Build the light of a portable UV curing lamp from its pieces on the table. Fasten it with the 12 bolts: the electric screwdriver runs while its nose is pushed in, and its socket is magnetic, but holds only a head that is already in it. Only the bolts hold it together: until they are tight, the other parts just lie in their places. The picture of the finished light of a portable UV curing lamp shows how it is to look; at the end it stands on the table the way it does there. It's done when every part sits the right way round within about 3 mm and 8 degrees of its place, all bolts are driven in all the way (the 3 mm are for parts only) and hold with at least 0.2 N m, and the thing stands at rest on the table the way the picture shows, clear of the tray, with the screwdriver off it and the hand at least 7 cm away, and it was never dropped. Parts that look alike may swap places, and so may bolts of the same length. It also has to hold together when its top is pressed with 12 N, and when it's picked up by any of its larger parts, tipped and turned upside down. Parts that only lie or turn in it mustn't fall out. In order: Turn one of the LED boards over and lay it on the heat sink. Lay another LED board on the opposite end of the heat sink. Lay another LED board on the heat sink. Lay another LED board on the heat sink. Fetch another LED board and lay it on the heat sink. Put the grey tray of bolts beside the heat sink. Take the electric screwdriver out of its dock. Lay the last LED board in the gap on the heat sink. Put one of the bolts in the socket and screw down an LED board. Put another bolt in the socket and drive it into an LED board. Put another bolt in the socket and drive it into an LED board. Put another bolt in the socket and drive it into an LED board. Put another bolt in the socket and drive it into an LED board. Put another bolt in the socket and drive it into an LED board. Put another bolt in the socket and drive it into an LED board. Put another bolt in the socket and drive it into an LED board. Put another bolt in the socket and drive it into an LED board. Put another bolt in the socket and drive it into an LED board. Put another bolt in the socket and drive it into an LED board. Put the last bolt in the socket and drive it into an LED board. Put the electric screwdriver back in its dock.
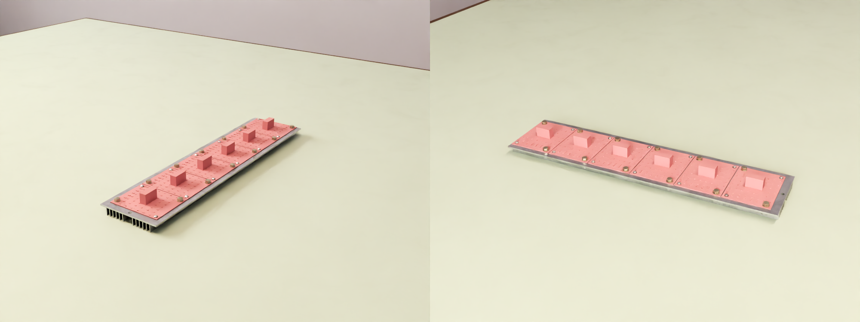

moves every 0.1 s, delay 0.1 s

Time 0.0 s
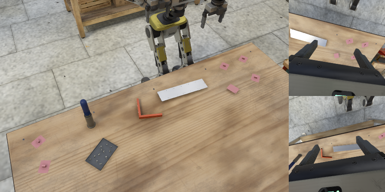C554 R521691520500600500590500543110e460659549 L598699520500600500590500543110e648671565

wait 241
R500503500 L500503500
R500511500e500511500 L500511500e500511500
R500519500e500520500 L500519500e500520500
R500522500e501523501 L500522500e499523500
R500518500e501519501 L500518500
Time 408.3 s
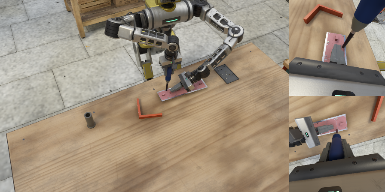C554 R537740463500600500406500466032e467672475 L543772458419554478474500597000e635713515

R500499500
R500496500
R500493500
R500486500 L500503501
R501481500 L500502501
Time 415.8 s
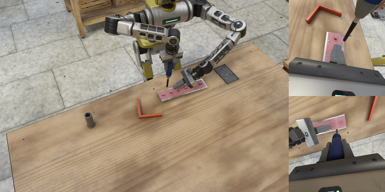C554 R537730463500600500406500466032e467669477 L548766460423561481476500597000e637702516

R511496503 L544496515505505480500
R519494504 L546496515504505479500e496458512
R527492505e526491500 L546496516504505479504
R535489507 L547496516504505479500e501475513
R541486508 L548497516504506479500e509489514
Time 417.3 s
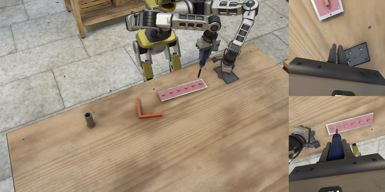C554 R583717470500600500406500466032e512665482 L622768483492600502523500597006e656689543

L532511509498509495500e511518519
L523511507499506496500
L512509504
L505506501500501499500
hold
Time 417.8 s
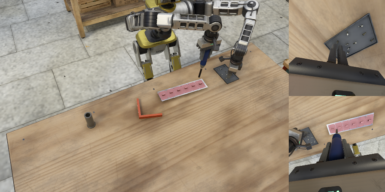C554 R584717470500600500406500466032e513665482 L637774487500600500537500593006e661695551

L500501500
hold
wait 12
L500501500500501500500
L500503500500502500500
L500505500
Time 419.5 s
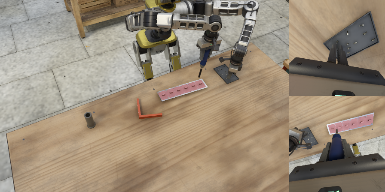C554 R584717470500600500406500466032e513665482 L638775487500600500538500592006e661696551

L500505500
L500506501
L500506501
L500506500
L500505500
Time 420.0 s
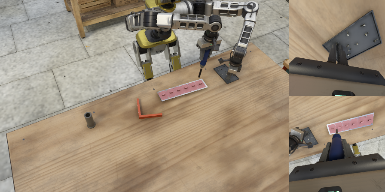C554 R584717470500600500406500466032e513665482 L638778487500600501539500592006e661697550

hold
hold
L500501500500500500494
hold
hold
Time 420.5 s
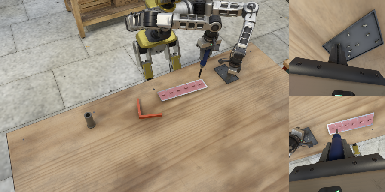C554 R584717470500600500406500466032e513665482 L638779487500600500539500592000e661697550

hold
hold
hold
hold
hold
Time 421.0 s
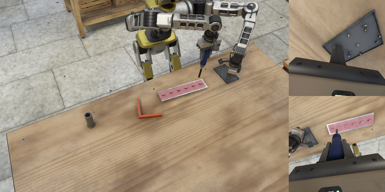C554 R584717470500600500406500466032e513665482 L638779487500600500539500592000e661697550

hold
L500501501500500500514
L500501501500500500510
hold
hold
L500500500
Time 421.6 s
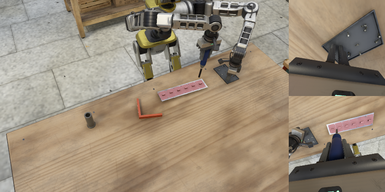C554 R584717470500600500406500466032e513665482 L638779487500600500539500592010e661697550

L500497500
L500493499
L500490499
L500490500
L499491500
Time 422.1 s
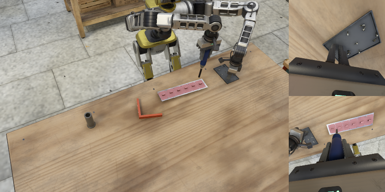C554 R584717470500600500406500466032e513665482 L638776487500600500539500592010e661696550

L499493500
hold
hold
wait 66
L501500501500502500500
L501499504500506500500
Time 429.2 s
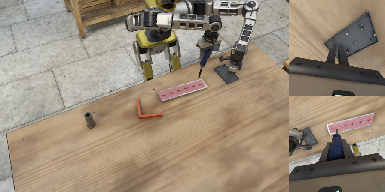C554 R584717470500600500406500466032e513665482 L637774487500600500540500592010e661695551

L501498509500512500500
L502497514500519500500
L504498517500525500503
L504499520500528500500
L503500519500526500496e504501519
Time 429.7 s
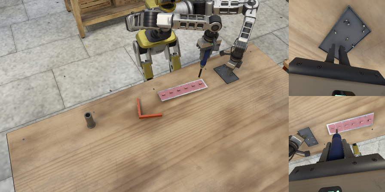C554 R584717470500600500406500466032e513665482 L639773494500600500567500574013e663696557

L502502515500520500500
L500504509500513500500
L500505505501506500500
L500503502501502500500
L500501500
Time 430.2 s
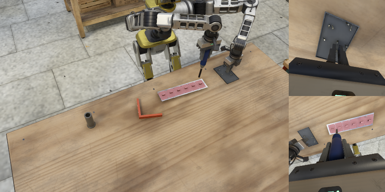C554 R584717470500600500406500466032e513665482 L640775500500600500584500554008e665698564

hold
hold
L500500500
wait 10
L500501500
L500502500
L500504500
L499506500
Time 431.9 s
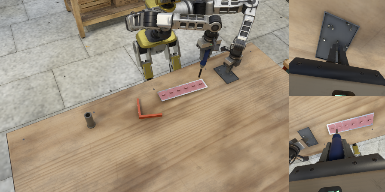C554 R584717470500600500406500466032e513665482 L640775499500600500584500554008e665698563

L499507500
L500507500
L500506500e501506499
L500505500
L500504500
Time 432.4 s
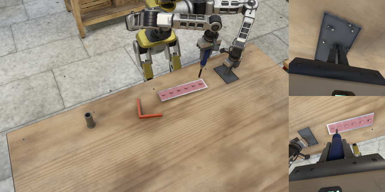C554 R584717470500600500406500466032e513665482 L639779499500600501585500553008e665699562

hold
L500501500500500500492
hold
hold
hold
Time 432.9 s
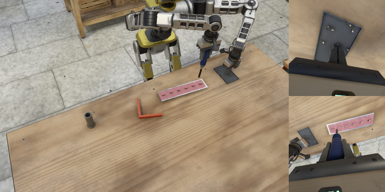C554 R584717470500600500406500466032e512664482 L639779499500600501584500554001e665700562

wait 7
L500500500
L500497500
L499491499500499501500
L496485498501496501500
L490482495504490503500
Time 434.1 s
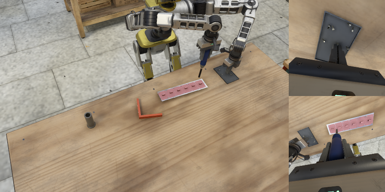C554 R584717470500600500406500466032e512664482 L639777499499600501584500555001e665700563

L483481490506483505500
L475482486508475508500
L467484483509467511500
L461486480510463515500e492496476
L460488478508463518500
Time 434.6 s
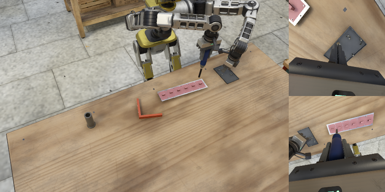C554 R584717470500600500406500466032e512664482 L626767493482598511552500586001e662697553

L462490478507467522500
L464492480505472528500
L467494481503478533500
L469496481501484538500
L470497481499489541500
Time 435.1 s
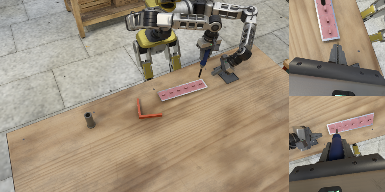C554 R584717470500600500406500466032e512665482 L606762482434575502502499600001e661702548

L471497482497491543500e496541497
L472497483495491540500
L473497484495492535500
L477498487496494528500
L481497490497495519500
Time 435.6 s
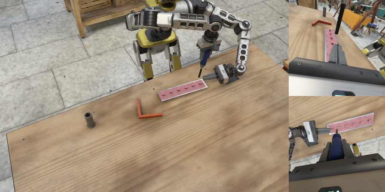C554 R584717470500600500406500466032e512664482 L591761472402514487487499599001e658724546

L486497494498497510500
L492498498499499504500
L496500499
hold
hold
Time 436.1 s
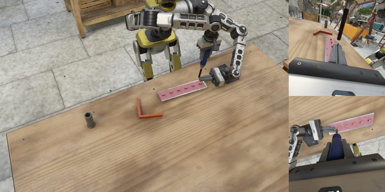C554 R584717470500600500406500466032e512664482 L585760470401499483483500599001e655732544

hold
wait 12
L499499500500500500509
L495499500
L493498499
L493498498500500500509
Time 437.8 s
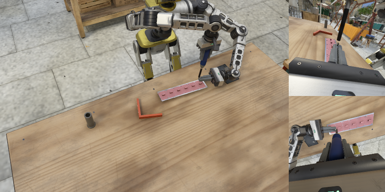C554 R584717470500600500406500466032e512664482 L584759470401500483483500599002e655732544

L495497498
L498495499
L500494500
hold
L500496500499500500509
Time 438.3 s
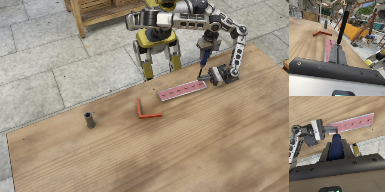C554 R584716470500600500406500466032e512664482 L583758470401500483483499599003e655731544

L500496500
L500496500
L500496500500500501500
L501495501
L502495501
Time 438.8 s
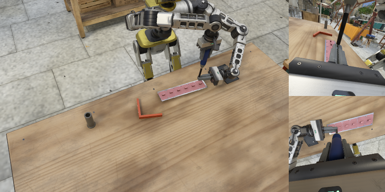C554 R584716470500600500406500466032e512664482 L583757470401500483483500599003e655731544

L501495500
hold
hold
L500497500
L499497500
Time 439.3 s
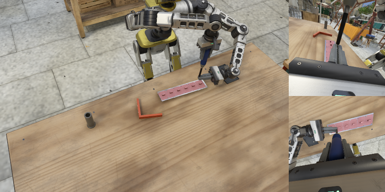C554 R584716470500600500406500466032e512664482 L583756470401500483483500599003e655730544

L499500500
L499501500
L500501501
hold
L500500500
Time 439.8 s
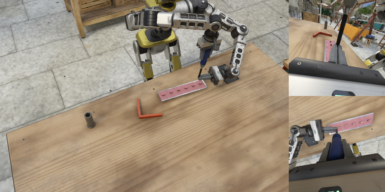C554 R584716470500600500406500466032e513664482 L583756470401500483483500599002e655731544

hold
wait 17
L500499500500500500514
L500499500500500500510
hold
hold
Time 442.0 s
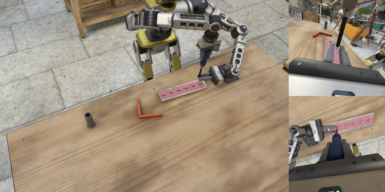C554 R584717470500600500406500466032e513664482 L583756470401500483483500599012e655731544

hold
L502502501
L504503502
L503505501500500498500
R499499500 L501506499500500497500e501495498
R496501498 L500504499
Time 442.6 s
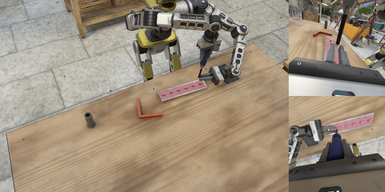C554 R584717470500600500406500466032e512664482 L584757470401501483483500599012e655731545

R492503496 L500501500500500499500
R485505492
R478508488 L498501500501500499500
R471511485 L487505497502499493500
R467513483 L474509493503498486500
